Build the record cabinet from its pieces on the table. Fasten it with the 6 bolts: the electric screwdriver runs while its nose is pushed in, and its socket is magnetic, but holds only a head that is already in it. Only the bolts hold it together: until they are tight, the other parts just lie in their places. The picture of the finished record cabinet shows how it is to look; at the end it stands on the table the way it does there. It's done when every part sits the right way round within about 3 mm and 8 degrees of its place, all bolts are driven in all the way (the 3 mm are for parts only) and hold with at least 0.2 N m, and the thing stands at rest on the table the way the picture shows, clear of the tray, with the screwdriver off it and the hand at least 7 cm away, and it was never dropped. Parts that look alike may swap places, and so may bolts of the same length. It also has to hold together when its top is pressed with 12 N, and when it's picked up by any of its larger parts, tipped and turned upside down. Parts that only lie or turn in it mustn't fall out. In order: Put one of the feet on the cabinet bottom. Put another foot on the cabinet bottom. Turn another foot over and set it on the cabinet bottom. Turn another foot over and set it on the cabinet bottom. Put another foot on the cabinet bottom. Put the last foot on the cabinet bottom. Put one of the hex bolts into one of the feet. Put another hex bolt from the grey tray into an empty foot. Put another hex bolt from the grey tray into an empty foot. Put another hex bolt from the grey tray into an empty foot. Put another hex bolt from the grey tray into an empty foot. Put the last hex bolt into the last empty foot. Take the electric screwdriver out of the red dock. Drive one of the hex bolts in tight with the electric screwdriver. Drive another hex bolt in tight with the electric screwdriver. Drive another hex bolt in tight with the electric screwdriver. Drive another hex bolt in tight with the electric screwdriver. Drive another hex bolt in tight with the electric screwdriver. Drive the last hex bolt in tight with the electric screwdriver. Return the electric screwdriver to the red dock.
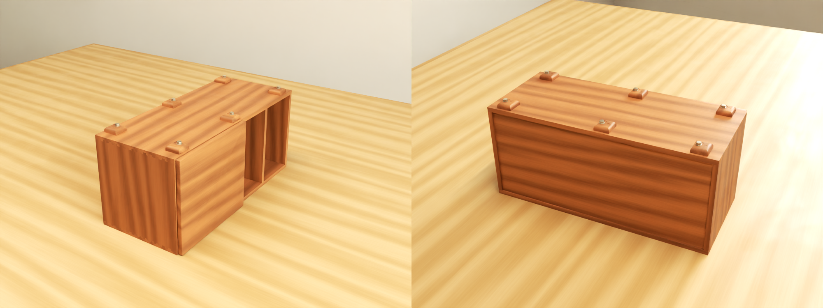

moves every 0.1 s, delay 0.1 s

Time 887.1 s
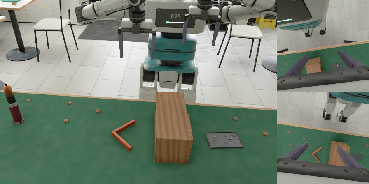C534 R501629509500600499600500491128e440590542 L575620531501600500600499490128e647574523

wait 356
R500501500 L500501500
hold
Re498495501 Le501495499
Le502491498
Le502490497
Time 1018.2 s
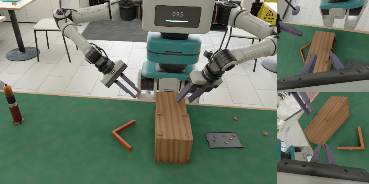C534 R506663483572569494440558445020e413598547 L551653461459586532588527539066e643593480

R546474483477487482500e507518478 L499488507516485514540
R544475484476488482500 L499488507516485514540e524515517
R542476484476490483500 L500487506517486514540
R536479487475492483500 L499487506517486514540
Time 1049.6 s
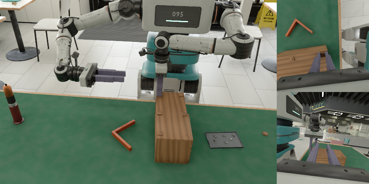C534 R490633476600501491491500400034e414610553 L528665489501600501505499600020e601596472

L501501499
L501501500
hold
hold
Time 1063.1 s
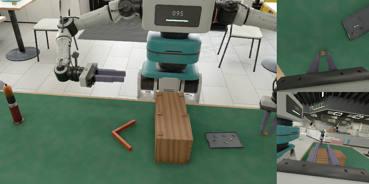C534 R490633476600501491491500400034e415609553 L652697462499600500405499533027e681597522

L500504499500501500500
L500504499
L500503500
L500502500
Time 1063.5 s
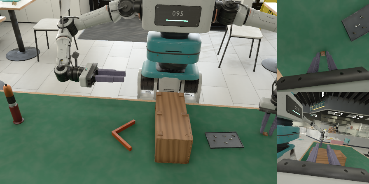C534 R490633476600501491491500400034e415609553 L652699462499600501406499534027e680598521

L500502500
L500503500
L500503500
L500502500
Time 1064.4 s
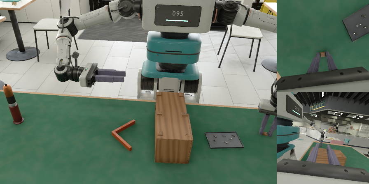C534 R490633476600501491491500400034e415609553 L652700462499600501406499534027e680598520

hold
hold
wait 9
L501498500
L501495500
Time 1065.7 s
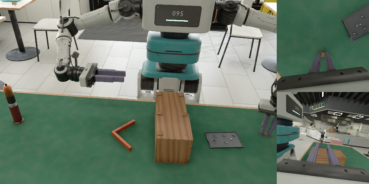C534 R490633476600501491491500400034e415609553 L652700462499600501406499534020e680598520

L498489500500499500500
L495484499500496500500
L489479496500491500500
L480475493501487500500
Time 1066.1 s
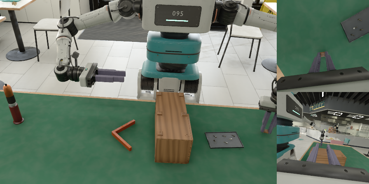C534 R490633476600501491491500400034e415609553 L650695461499600500404499529020e681597522

L471474489501484500500e494496484
L463474486500481500500
L459474484500480500500
L457476484500481500500
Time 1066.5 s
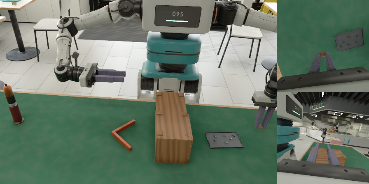C534 R490633476600501491491500400034e414610553 L636683456499600500400499504020e679596516

L457478484500481500500
L457480484500480500500
L457481484500480500500
L457482484500481500500e474496469
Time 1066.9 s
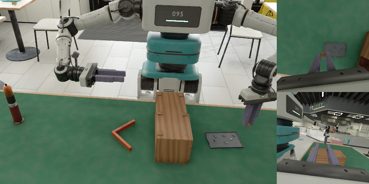C534 R490633476600501491491500400034e414610553 L617673449499600500403499474020e671596503

L456483483500481501500
L455483483500480501500
L455484483500480500500
L455486484499481500500
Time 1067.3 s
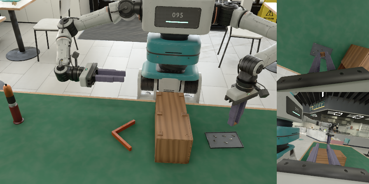C534 R490633476600501491491500400034e414610553 L598666441499600500415499447020e658595489

L454486484499481500500
L454487484500480500500
L454488483500480500500
L455489482499481500500
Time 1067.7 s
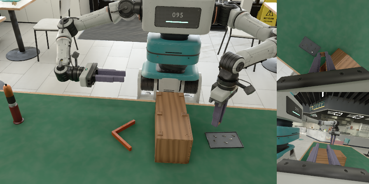C534 R490633476600501491491500400034e414610553 L577660434500600500435500424020e641593478

L456492483499481501500
L456496484499480501500
L461501485499480500500
L470505488499481500500
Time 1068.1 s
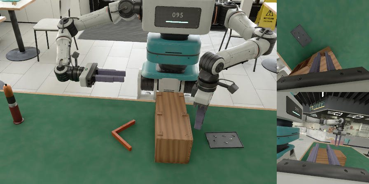C534 R490633476600501491491500400034e414610553 L558657426499600500460500408020e620592472

L480509492499482500500
L489511496499483500500
L495511498499485500500
L499509499500490500500
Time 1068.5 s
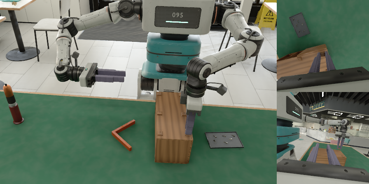C534 R490633476600501491491500400034e414610553 L550661423500600499487499401020e608593471

L500506500500494500500
L500503500
hold
hold
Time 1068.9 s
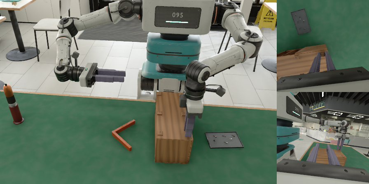C534 R489633476600501491491500400034e414610553 L550663423500600499495499400020e607595472

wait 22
L500503500
L500505500
L500505500
L500503500
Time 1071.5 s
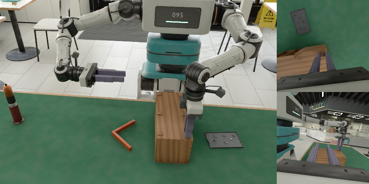C534 R490633476600501491491500400034e414610553 L550665423500600499494499400020e607595472

L500502500
L499502500
L499502500
L500501499
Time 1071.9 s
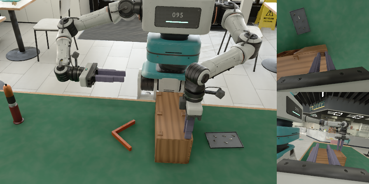C534 R490633476600501491491500400034e414610553 L549666423500600499494499400020e607596472

hold
L502500500
hold
L502500501
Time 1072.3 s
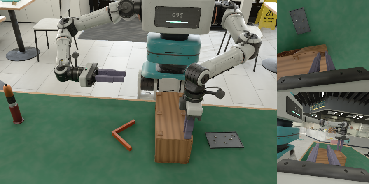C534 R489633476600501491491500400034e414610553 L549666423500600499494499400020e607596472

L501500501
L500500501
L499500501
L498500500
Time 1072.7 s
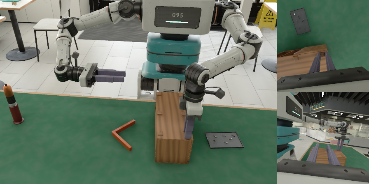C534 R489633476600501491491500400034e414610553 L550666423500600499495499400020e607596472

hold
L499500499
L500501499
hold
L500501500
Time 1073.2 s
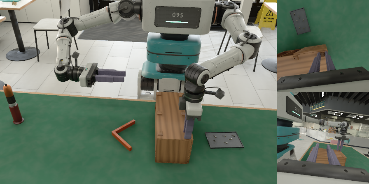C534 R490633476600501491491500400034e414610553 L549666423500600499495499400020e606596472

L500502501
hold
hold
hold
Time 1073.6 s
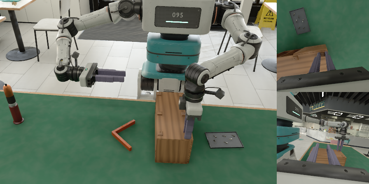C534 R490633476600501491491500400034e414610553 L549666423500600499494499400020e607596472

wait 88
L500501500
L500500500500500500515
L500500500500500500510
hold
hold
hold
hold
